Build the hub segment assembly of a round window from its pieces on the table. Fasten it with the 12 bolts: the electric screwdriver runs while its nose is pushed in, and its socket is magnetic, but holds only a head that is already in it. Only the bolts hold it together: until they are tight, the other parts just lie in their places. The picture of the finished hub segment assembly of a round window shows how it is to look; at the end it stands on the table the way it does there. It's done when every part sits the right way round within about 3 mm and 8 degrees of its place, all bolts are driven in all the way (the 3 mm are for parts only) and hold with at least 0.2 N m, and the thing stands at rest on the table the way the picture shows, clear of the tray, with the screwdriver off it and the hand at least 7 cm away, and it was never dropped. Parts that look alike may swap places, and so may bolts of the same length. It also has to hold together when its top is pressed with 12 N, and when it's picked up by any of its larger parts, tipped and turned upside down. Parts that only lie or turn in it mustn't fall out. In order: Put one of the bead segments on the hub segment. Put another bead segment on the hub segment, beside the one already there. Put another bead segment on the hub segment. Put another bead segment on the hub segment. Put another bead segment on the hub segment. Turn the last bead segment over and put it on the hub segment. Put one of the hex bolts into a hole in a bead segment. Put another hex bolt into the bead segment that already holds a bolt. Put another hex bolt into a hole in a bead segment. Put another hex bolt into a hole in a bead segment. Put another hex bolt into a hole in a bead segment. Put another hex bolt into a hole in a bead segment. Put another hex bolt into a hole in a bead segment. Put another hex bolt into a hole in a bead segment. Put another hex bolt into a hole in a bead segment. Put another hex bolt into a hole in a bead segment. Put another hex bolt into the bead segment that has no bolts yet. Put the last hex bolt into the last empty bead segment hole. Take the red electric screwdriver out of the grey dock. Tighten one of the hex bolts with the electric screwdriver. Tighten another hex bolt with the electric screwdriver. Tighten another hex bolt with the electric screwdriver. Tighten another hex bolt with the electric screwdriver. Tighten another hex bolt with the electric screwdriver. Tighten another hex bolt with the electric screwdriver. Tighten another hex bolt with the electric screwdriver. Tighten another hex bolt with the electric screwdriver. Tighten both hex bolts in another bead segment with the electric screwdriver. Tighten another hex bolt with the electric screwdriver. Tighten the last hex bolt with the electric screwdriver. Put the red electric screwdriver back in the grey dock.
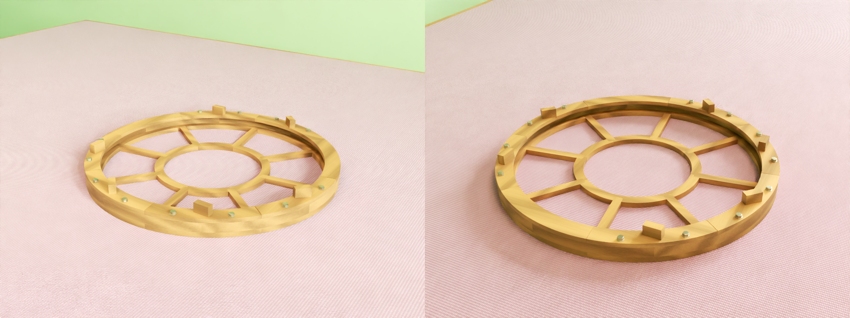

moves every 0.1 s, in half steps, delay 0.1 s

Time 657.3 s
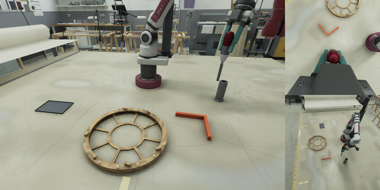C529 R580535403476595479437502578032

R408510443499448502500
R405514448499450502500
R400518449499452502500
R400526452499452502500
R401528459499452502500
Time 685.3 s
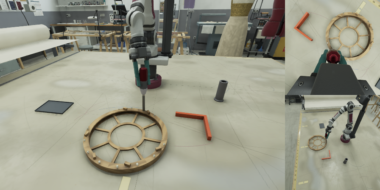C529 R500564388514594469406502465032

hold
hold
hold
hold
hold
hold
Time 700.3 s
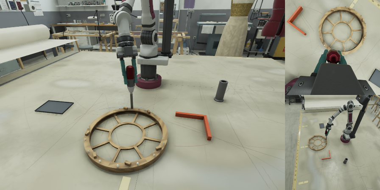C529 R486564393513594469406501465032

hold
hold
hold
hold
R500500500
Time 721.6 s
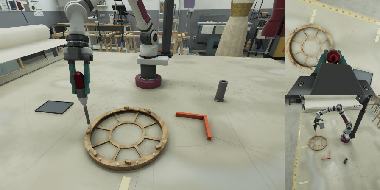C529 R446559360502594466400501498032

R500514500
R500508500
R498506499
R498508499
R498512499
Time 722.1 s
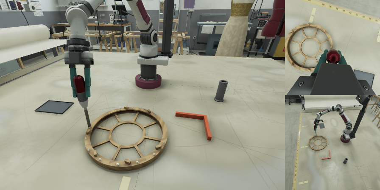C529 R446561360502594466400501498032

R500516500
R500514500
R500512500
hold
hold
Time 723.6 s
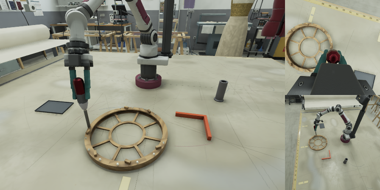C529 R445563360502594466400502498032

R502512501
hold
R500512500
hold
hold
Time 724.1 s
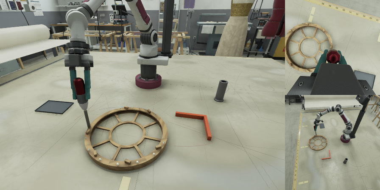C529 R445563360502594466400502498032

R500512500
hold
hold
R500512500
hold
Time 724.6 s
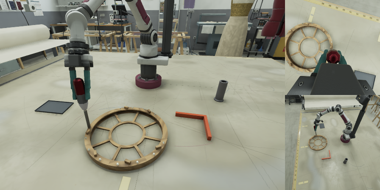C529 R445563360502594466400502498032

hold
hold
R501512498
hold
hold
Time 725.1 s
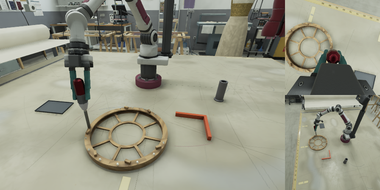C529 R445563360502594466400502498032

R502510501
hold
hold
hold
hold
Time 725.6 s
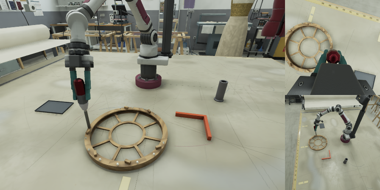C529 R446564360502594466400501498032

hold
hold
hold
hold
hold
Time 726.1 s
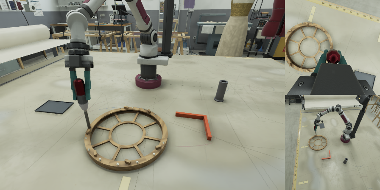C529 R446564360502594466400501497032

hold
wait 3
R500508500
hold
hold
hold
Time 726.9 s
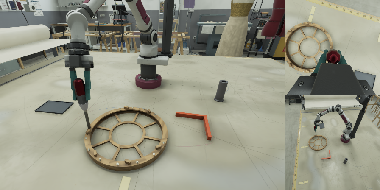C529 R446564360502594466400501498032

hold
hold
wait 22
R500500500
R500494500501500498500
R491496499501500491500
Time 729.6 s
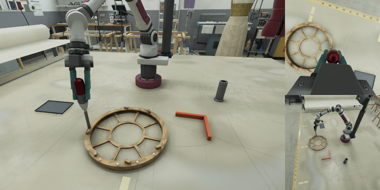C529 R445563360502594466400502498032

R479500499499500483500
R474500501499500478500
R472500500497502477500
R470502499499502478500
R468504499499500478500
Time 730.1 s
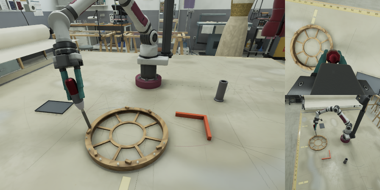C529 R440563360518592466402519498032

R468504499497500477500
R468506499497502477500
R471508501499502478500
R473508502498502480500
R481500500498502487500
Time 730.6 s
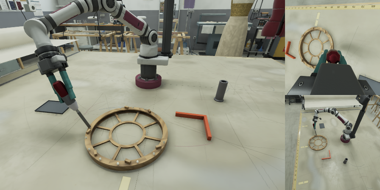C529 R432565361538586466408540498032

R491490499
R499484497
R506482494500502504500
R516474484502504513500
R529468475503508523500
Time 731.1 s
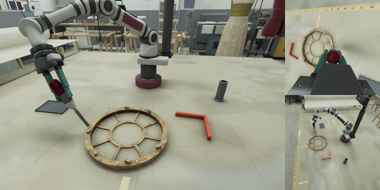C529 R431562360538585465409541499032

R544466461506512534500
R552470452506516541500
R554478453504516540500
R548486459503514534500
R534492471500510523500
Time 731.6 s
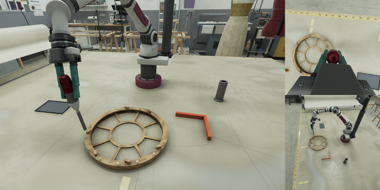C529 R443556349506594466401511512032

R518496481499506513500
hold
hold
hold
R502498501
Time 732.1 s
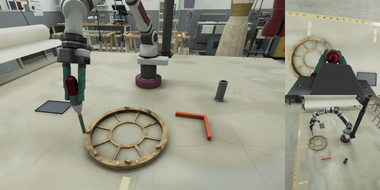C529 R447556346496594466401502516032

hold
hold
hold
hold
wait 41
R500502500
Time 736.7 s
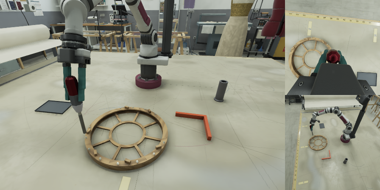C529 R447556346496594466401502516032

R499514502
R500522504
R500522504
R501516503
R500512500
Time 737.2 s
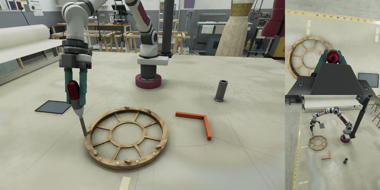C529 R447560346496594466401502516032

R500506500
R500504500
R501508503
R500512500
R500514500
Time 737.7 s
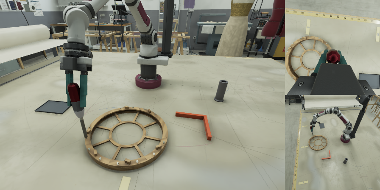C529 R447562346496594465401502516032

R500512500
hold
hold
hold
R503508499
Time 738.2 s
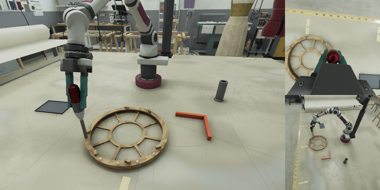C529 R447562346496594465401502516032

hold
R502508501
hold
R500508500
hold
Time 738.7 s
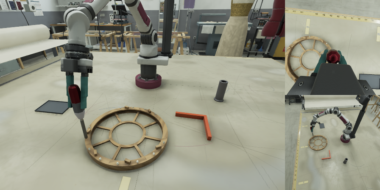C529 R447563346496594465401502516032

R500508500
hold
R500508500
hold
R500508500
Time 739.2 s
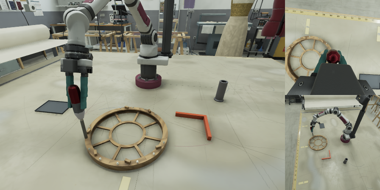C529 R447563346496594466401502516032

hold
hold
hold
R500508500
hold
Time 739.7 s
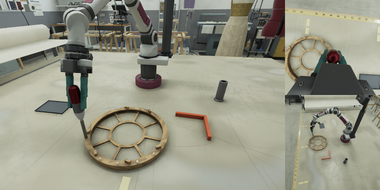C529 R447563346496594466401502516032

hold
R502508501
hold
hold
R500510500
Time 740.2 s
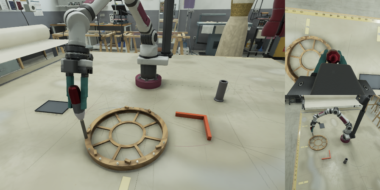C529 R447563346496594465401502516032

hold
R500510500
hold
hold
hold
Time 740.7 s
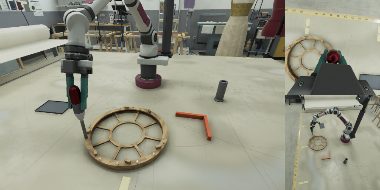C529 R447563346496594466401502516032

hold
hold
hold
hold
hold
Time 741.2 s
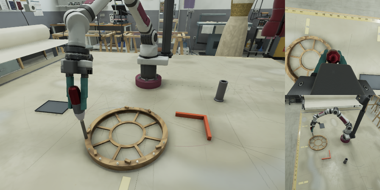C529 R447564346496594466401502516032

hold
hold
hold
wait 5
R500504500
R499496502
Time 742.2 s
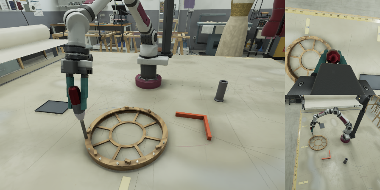C529 R447564346496594466401502516032

R504492500501500505500
R515496498503500514500
R522500494505500519500
R525498494504500521500
R527498493504498521500
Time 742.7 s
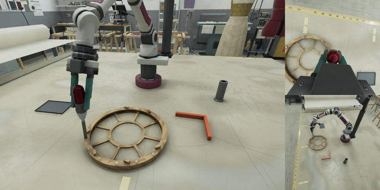C529 R450563345484594468402489516032

R532500493504498521500
R533504496504500521500
R533508496505500519500
R531508495507500520500
R531508495507500520500
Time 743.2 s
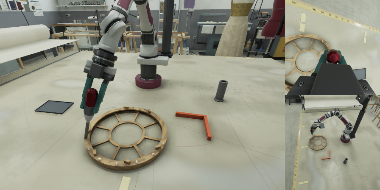C529 R457564344466590472406469515032

R526502495502498515500
R515494498
R508486498
R501486498500500496500
R497484493499500495500
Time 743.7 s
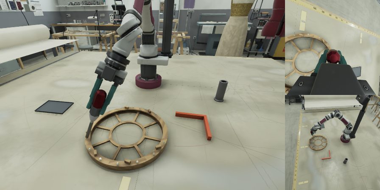C529 R462564343458587473409461514032

R493476489498500487500
R488468481495500476500
R479466476493500465500
R475472471490500462500
R472482469490500462500
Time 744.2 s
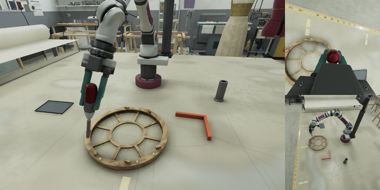C529 R458556338480593470403484515032

R476492474492500467500
R483496481494500478500
R492500490496500488500
R498500496
hold
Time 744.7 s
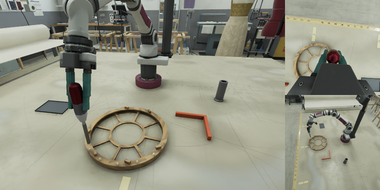C529 R454556334496594465401502515032

hold
hold
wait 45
R500502500
R500512496
R501522494
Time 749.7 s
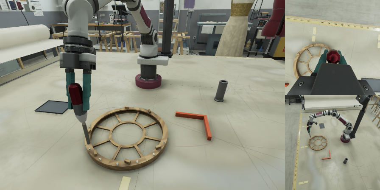C529 R454556334496594466401502515032

R500520496
R500516500
R500512500
R500508500
R497506501
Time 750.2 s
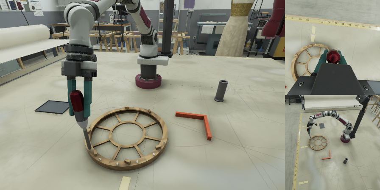C529 R454561333496594465401502515032

R497510501
R496512500
R498512499
R498512499
hold
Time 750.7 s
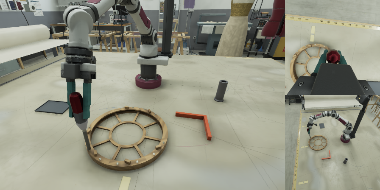C529 R453562333496594466401502515032

hold
hold
R500510500
hold
hold
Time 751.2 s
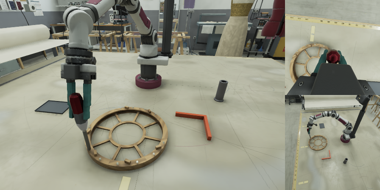C529 R453562333497594466401502515032

hold
R502510501
hold
hold
R500510500
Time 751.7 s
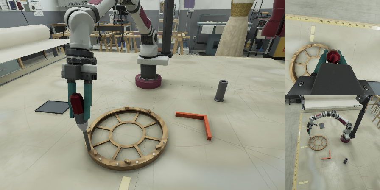C529 R453563333496594465401501515032

hold
R500510500
hold
R500510500
R498510499
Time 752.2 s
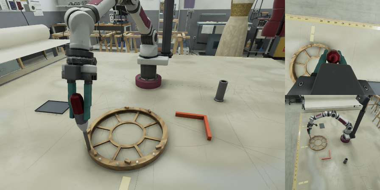C529 R453563333496594465401502515032

hold
R500510500
hold
hold
hold
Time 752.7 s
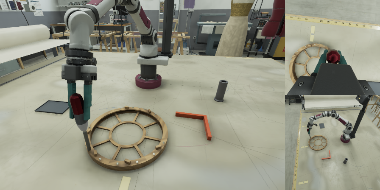C529 R453563333496594465401502515032

R500510500
R498510499
hold
hold
R500510500
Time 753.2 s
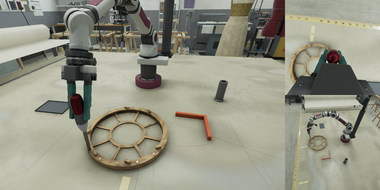C529 R453563333497594466401502515032

hold
R500510500
hold
hold
hold
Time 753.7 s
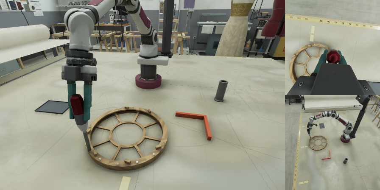C529 R453563333496594466401502515032

R500510500
hold
hold
hold
hold
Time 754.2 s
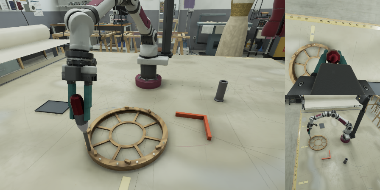C529 R453563333497594465401502514032

hold
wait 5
R500506500
R500498500
R503494499502500504500
R513496498503500511500
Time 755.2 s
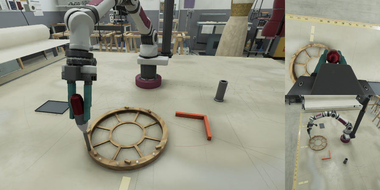C529 R453563333496594465401502515032

R522500499505500519500
R529504499505500524500
R531506495506500522500
R532506493506500522500
R532506493505498519500
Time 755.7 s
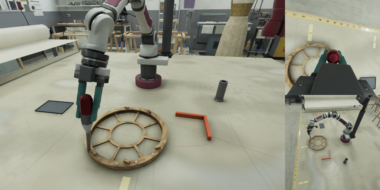C529 R459563332480593469403484516032

R532506493505498519500
R532508493503498518500
R531508495503500518500
R525504497503500514500
R515494498501500505500
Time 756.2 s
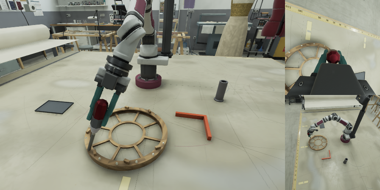C529 R467565331458587473409461514032

R507486497
R499482497499498497500
R499480495500496493500
R496476491499494486500
R492470486498492476500
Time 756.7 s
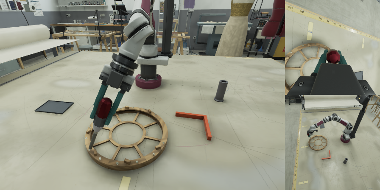C529 R468562330462588473408464512032

R490468482497486466500
R489470479496484460500
R491480480493484461500
R491490483494486466500
R494496487494490478500
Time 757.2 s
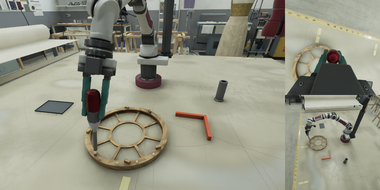C529 R466555325494594467400494502032

R497496493496494488500
hold
R500498500
hold
hold
hold
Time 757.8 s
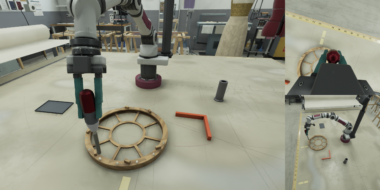C529 R465555324502594465400502498032

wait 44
R498504499
R498516499
R497524498
R498522499
R497516501
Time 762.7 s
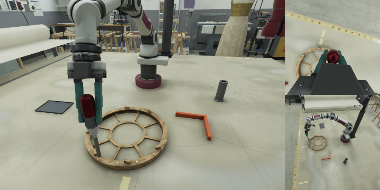C529 R465559324502594465400502498032

R499510502
R502506501
R502506501
R502510501
R502514501
